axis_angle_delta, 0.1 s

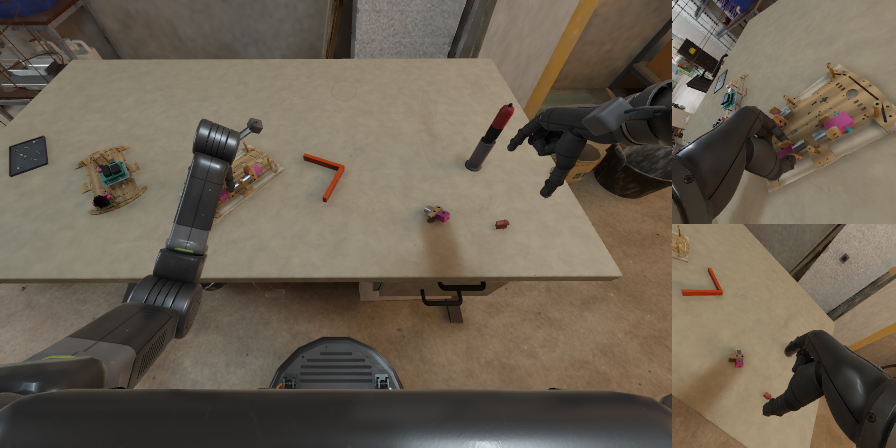R 411 -331 257, 0 0 -100, 98 18 0, 63, tips 15 -6 124, 15 100 125, 6 43 74, -10 40 66, -21 39 59. L 544 291 51, -4 -1 -100, -63 -78 3, 11, tips 15 -28 124, 16 -63 126, 6 -45 63, -10 -42 56, -22 -42 51. Base. Head 0 55. Camera 91 -1 586, 53 0 -85, 0 -100 0

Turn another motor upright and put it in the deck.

right position: 0.0 0.0 0.0; rotation: -1.00 -0.06 0.08 0.1; gripper: 6.3; thumb: 0.0 -0.1 0.0; index: 0.0 0.0 0.0; middle: 0.0 0.0 0.0; ring: 0.0 0.0 0.0; little: 0.0 0.0 0.0
left position: 0.0 0.0 0.0; gripper: 0.0; thumb: 0.1 -1.2 -0.3; index: 0.2 1.1 -0.4; middle: 0.0 0.1 0.0; ring: 0.0 0.1 0.0; little: 0.0 0.0 0.0
base: 0.0 0.0 0.0
